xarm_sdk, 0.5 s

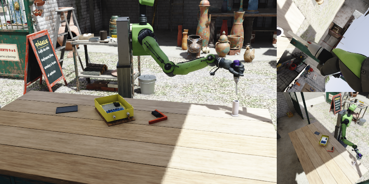R 638 -672 1056, 26 -96 -9, 96 27 -8, 0, tips 35 62 103, 20 36 73, 5 36 72, -9 31 68. Base. Camera 45 -2305 1590, -2 93 -37, 100 1 -3
arm.set_servo_cartesian([637.8, -671.7, 1055.8, -138.1, 83.3, 147.5])
arm.set_gripper_position(0)
arm.move_thumb(35.0, 62.3, 103.2)
arm.move_index(19.6, 35.9, 73.2)
arm.move_middle(5.4, 35.5, 72.2)
arm.move_ring(-9.3, 31.2, 68.3)
base.move(0.0, 0.0, 0.0)

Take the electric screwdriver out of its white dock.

arm.set_servo_cartesian([637.9, -670.0, 1055.5, -140.8, 82.9, 145.1])
arm.move_thumb(33.1, 74.3, 96.2)
arm.move_index(20.0, 42.2, 52.0)
arm.move_middle(5.9, 41.3, 51.2)
arm.move_ring(-9.1, 39.8, 46.7)
